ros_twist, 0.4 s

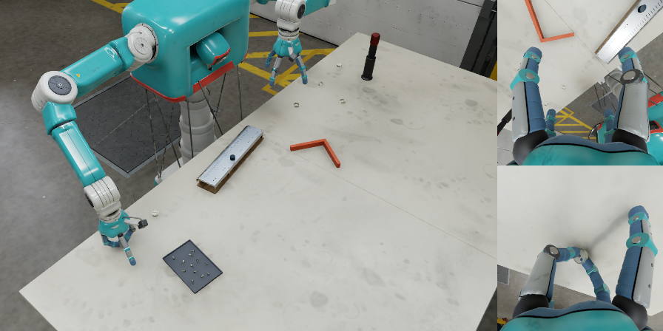R 338 -649 13, 1 5 -100, -31 -95 -5, 6, tips 0 -10 121, 83 0 118, 0 10 120, -83 0 118. L 419 11 279, 0 0 -100, 0 -100 0, 126, tips 0 73 123, 73 0 123, 0 -73 123, -73 0 123. Base. Camera 1112 -1037 1091, -45 56 -70, 78 63 0

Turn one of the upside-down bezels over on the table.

right_twist: {linear: {x: 0.000, y: 0.001, z: 0.005}, angular: {x: -0.34, y: 0.11, z: 0.00}}
right_gripper: {position: 0.000}
right_thumb: {thumb_x: 0.000, thumb_y: 0.007, thumb_z: -0.002}
right_index: {index_x: 0.000, index_y: 0.000, index_z: 0.001}
right_middle: {middle_x: 0.000, middle_y: -0.006, middle_z: -0.004}
right_ring: {ring_x: 0.001, ring_y: 0.000, ring_z: 0.003}
left_twist: {linear: {x: 0.000, y: 0.000, z: 0.000}, angular: {x: 0.00, y: 0.00, z: 0.00}}
left_gripper: {position: 0.126}
left_thumb: {thumb_x: 0.000, thumb_y: 0.000, thumb_z: 0.000}
left_index: {index_x: 0.000, index_y: 0.000, index_z: 0.000}
left_middle: {middle_x: 0.000, middle_y: 0.000, middle_z: 0.000}
left_ring: {ring_x: 0.000, ring_y: 0.000, ring_z: 0.000}
cmd_vel: {linear: {x: 0.000, y: 0.000}, angular: {z: 0.000}}
